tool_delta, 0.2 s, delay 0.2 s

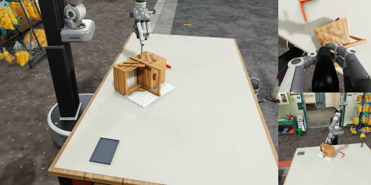R 6 546 1446, -1 100 -2, 42 -1 -91, 18, tips 0 -23 175, 30 16 178, 0 18 177, -30 95 176. Base. Camera 855, 0 55 84, 100 0 0

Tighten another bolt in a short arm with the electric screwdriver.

R500499505500500500485t500522490i500482493m500485494r500500500 B500500500
